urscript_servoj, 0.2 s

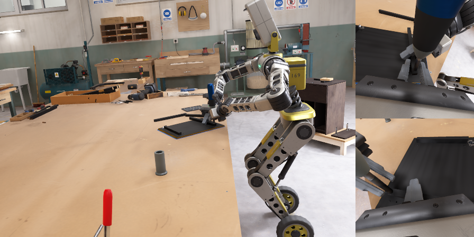R joints 72 19 -101 101 -148 30 47, 436 131 23, 36 73 -58, 90 -44 1, 0. L joints 16 75 -42 126 -85 24 -37, 384 159 54, 42 -75 -51, -87 -49 0, 25. Torso joints 312. Base. Camera 317 1846 521, 15 -95 -26, -99 -13 -8
servoj([1.2567, 0.3234, -1.7648, 1.7556, -2.5915, 0.5262, 0.8249]) # right
rq_move(255) # right
servoj([0.2836, 1.3005, -0.7293, 2.1961, -1.4918, 0.4250, -0.6385]) # left
rq_move(198) # left
set_torso([0.312])
set_base([0.000, 0.000, 0.0000])

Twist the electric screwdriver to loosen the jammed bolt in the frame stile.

servoj([1.2537, 0.3065, -1.7970, 1.7232, -2.5614, 0.5336, 0.8156]) # right
servoj([0.3396, 1.2040, -0.6794, 2.0452, -1.1824, 0.7062, -1.0388]) # left
set_torso([0.311])
set_base([0.000, 0.000, -0.0001])
